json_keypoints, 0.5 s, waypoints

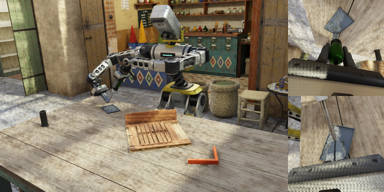R 391 -335 61, 0 70 -71, 100 0 0, 2. L 389 -232 188, 1 -58 -82, 100 0 1, 36. Base. Camera 1705 1019 677, -75 -59 -30, -60 80 -6
{"right": {"points": [390.6, -418.8, 146.8, 379.7, -334.5, 61.4, 401.4, -334.5, 61.4]}, "left": {"points": [388.2, -162.9, 286.1, 417.1, -231.9, 188.2, 361.4, -232.2, 187.7]}, "base": [0.0, 0.0, 0.000]}

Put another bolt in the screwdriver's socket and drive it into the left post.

{"right": {"points": [390.6, -418.2, 147.6, 380.3, -333.3, 62.8, 400.8, -333.3, 62.7]}, "left": {"points": [388.9, -169.0, 279.8, 412.8, -238.5, 182.3, 367.1, -238.6, 181.9]}}
